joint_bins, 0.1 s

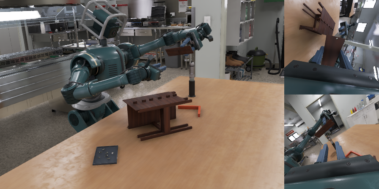R joints 69 61 -57 93 -19 55 -55, 506 -168 304, 15 99 2, 94 -14 -31, 24. L joints 112 27 -99 52 -13 89 8, 534 69 353, -26 -85 -45, -24 -39 89, 48. Torso joints 260. Base. Camera 1143 -1415 595, -50 82 -29, 86 50 -5

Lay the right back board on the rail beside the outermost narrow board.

128 128 128 128 128 128 128 56 121 120 131 125 134 119 135 88 128 128 128 128
